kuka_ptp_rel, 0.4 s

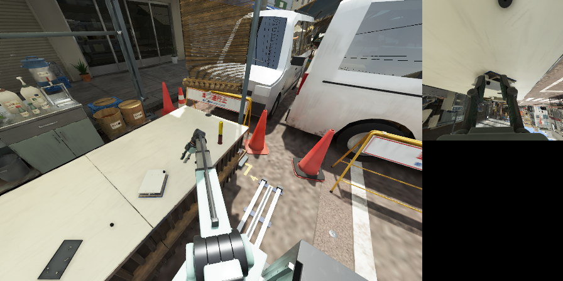R joints 45 83 127 131 35 -99 58, 604 -373 93, 23 58 -78, -96 25 -10, 30. Torso joints 630. Base. Head -54 39. Camera 5 101 871, 46 -63 -63, -81 -59 0

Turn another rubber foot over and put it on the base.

PTP_REL {A1 7.60, A2 -5.41, A3 23.5, A4 23.4, A5 12.71, A6 -4.31, A7 3.51}
